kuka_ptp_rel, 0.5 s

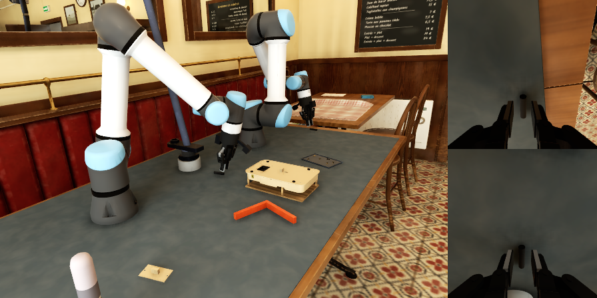R joints 50 12 124 125 81 41, 193 8 809, -24 -5 -97, 15 -99 1, 24. L joints -95 4 135 136 76 75, 218 806 809, 24 -4 -97, 16 99 0, 24. Camera 914 -887 1257, -59 74 -32, 79 61 -6

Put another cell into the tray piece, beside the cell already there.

R: PTP_REL {A1 0.10, A2 1.29, A3 0.79, A4 1.85, A5 -0.49, A6 0.52}
